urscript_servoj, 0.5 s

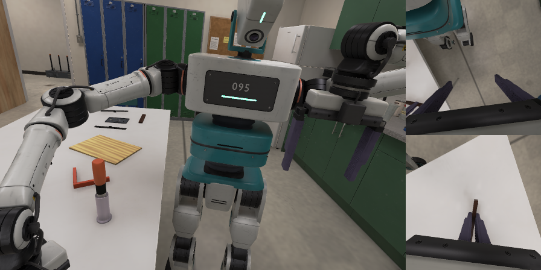R joints 76 39 -98 61 -91 71 -47, 565 -326 44, 0 0 -100, 94 -33 0, 9. L joints 129 51 -102 126 120 -91 73, 321 188 353, 0 -1 -100, 0 100 -1, 128. Torso joints 400. Base. Camera 749 -39 578, -91 -8 -40, -13 99 11
servoj([1.3333, 0.6750, -1.7031, 1.0601, -1.5970, 1.2364, -0.8248]) # right
rq_move(236) # right
servoj([2.2484, 0.8927, -1.7740, 2.1990, 2.1013, -1.5949, 1.2699]) # left
rq_move(0) # left
set_torso([0.400])
set_base([0.000, 0.000, 0.0000])

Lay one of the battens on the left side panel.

servoj([1.3942, 0.7022, -1.7061, 1.1096, -1.5777, 1.2916, -0.8090]) # right
rq_move(255) # right
servoj([2.2419, 0.8946, -1.7794, 2.2066, 2.0915, -1.5864, 1.2726]) # left
set_torso([0.404])
